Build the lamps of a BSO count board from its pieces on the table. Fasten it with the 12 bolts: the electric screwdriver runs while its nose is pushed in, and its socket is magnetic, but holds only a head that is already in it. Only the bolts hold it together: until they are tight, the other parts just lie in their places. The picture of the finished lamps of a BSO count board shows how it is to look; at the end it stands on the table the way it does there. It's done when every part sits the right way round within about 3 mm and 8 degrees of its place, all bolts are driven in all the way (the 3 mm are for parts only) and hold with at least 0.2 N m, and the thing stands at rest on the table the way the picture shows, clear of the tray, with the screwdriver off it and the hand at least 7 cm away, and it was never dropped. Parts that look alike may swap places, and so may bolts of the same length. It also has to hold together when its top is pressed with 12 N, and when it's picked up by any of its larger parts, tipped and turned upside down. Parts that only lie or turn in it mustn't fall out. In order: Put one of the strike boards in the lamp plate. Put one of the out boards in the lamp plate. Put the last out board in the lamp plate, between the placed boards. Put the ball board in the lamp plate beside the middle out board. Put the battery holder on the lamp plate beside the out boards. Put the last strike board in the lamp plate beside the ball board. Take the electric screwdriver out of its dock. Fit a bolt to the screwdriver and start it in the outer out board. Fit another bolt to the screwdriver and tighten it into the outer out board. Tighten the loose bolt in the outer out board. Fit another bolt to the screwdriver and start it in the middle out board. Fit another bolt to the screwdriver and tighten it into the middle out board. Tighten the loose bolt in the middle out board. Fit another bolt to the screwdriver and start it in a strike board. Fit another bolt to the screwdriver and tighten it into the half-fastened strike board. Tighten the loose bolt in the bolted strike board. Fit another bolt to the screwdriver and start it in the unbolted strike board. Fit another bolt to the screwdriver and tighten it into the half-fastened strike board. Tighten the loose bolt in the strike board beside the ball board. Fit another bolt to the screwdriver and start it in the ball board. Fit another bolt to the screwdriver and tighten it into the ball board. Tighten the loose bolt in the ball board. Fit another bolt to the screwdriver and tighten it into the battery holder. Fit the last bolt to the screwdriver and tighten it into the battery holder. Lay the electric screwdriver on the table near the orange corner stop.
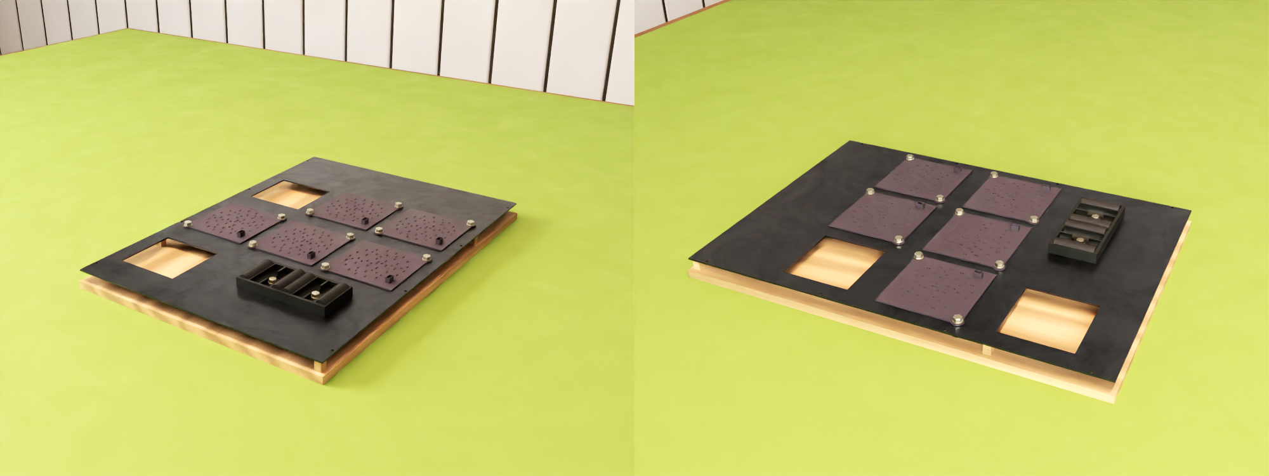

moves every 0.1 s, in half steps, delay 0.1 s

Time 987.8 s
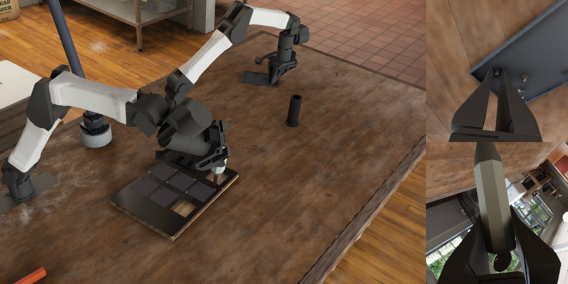C537 R510668459575551543486450585034 L563715638489599497453497588012

hold
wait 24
L499512496500502502500
L500500498500500502500
L500490500500498500500
L495480505500496498500
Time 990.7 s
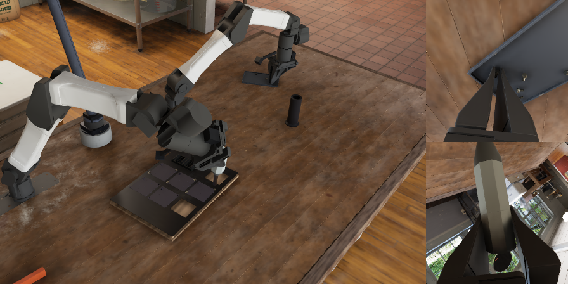C537 R510668459575551543486450585034 L563715638489599498453497588007

L490480508501496496500
L483480508501494494500
L478484507
L482492506501494496500
L489498503
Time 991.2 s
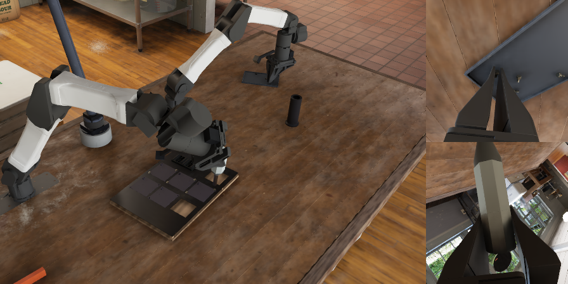C537 R510668459575551543486450585034 L560714639489599497451497587007

L495502503
L498502501
hold
hold
hold
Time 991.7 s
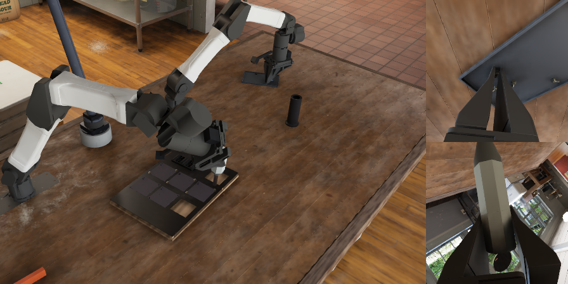C537 R510668459575551543486450585034 L559715639489599497450497587007

hold
hold
hold
hold
hold
hold
hold
hold
hold
hold
hold
hold
hold
hold
hold
hold
hold
L500494500499498496507
hold
L500496502500498498500
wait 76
L501494502
L501490502
L502488500
L504484501500500500500
L505484505
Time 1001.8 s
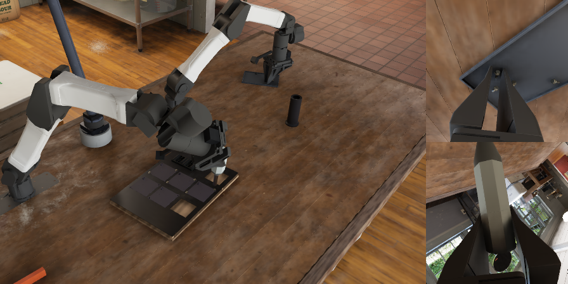C537 R510668459575551543486450585034 L559715639489599496450498587014

L508488510502500500500
L508500510
L507506512
L508508510
hold
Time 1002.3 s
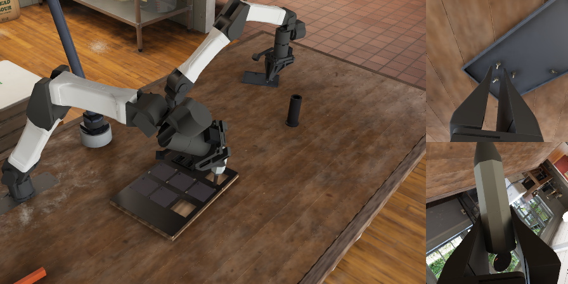C537 R510668459575551543486450585034 L561713641490599497450497587014

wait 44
L498508501
L498512500500498502500
L496518501
L494526500499496504500
L496528501499496506500
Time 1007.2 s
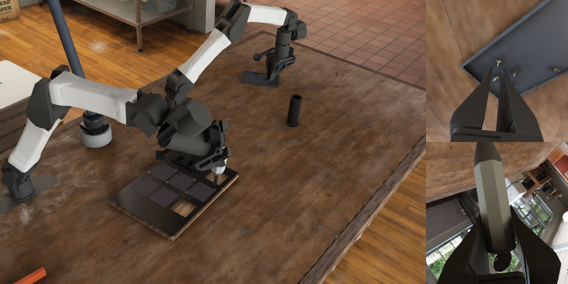C537 R511668459575551543486450585034 L561713641490599497450497586014

L497524503
L499522504
L499518504
L499518504501496502500
L499518504
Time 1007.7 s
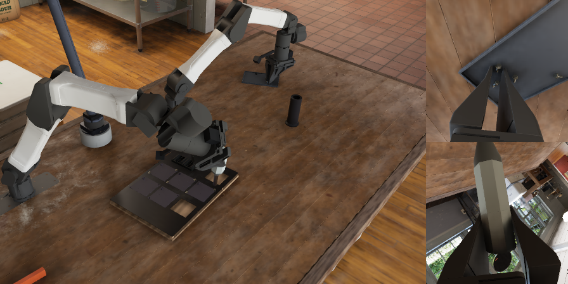C537 R511668459575551543486450585034 L561715641489599497449497586014

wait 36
L499514504
L501502502500500500500
L504490501
L503484503
L505480505503502497500
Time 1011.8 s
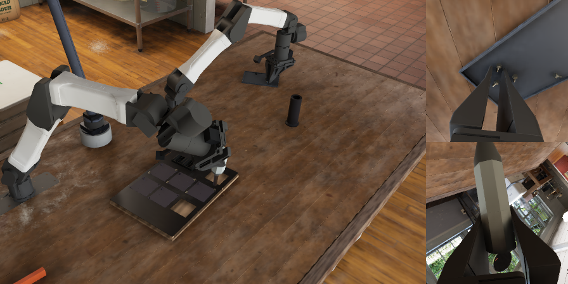C537 R511668459575551543486450585034 L561714640488599496449497586014

L506482501503504495500
L506478501504506493500
L508476502
L508476502504506493500
hold
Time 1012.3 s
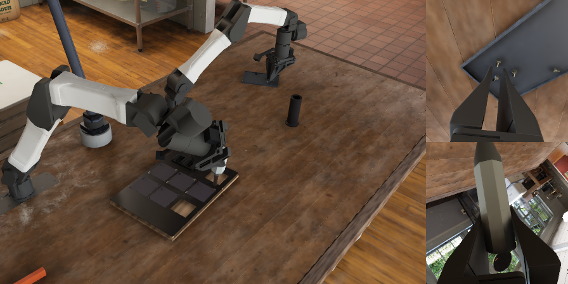C537 R511668459575551543486450585034 L562712641490599498451497587014

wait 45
L504488499501502496500
L502500499500500500500
L500512498500498502500
L498522500499496504500
L499530498497496503500
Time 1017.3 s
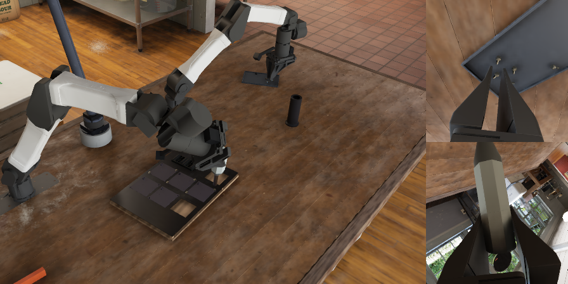C537 R511668459575551543486450585034 L562712641491600498450497587014

L495534497497496505500
L493534496
L493530496497496505500
L495526497
hold
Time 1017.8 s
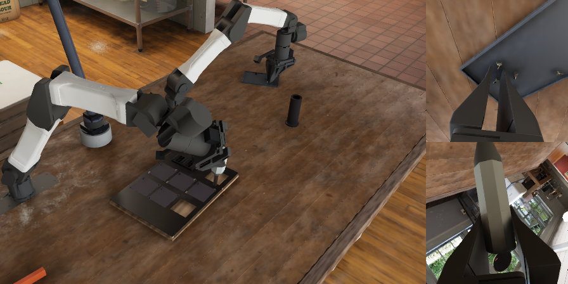C537 R511668459575551543486450585034 L562715641490599497449497586014

hold
hold
hold
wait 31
L496518499497498503497
hold
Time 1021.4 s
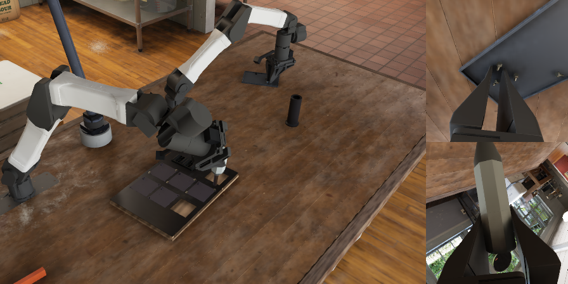C537 R511668459575551543486450585034 L561715641490599497449497586014

L497516497497498503497
hold
L497518497497498503497
hold
L497518497497498503497
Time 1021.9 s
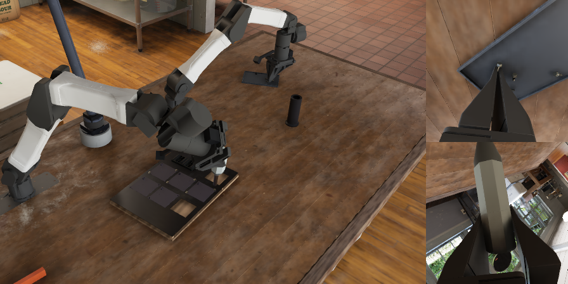C537 R511668459575551543486450585034 L561715641490599498449497586002

hold
hold
L497516495497498503506
hold
L497518497
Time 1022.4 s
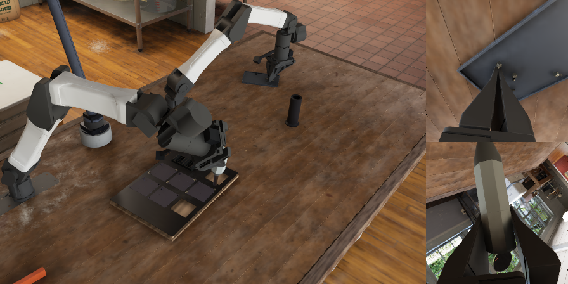C537 R511668459575551543486450585034 L561715641490599498449497586002

L497518497497498503506
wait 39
R508446508501494482500 L499508498495498503500
R508438508499492479500 L499496498494500500500
R501416519496486474500 L503476486493500496500
R490386539492478467500 L505458472494500490500
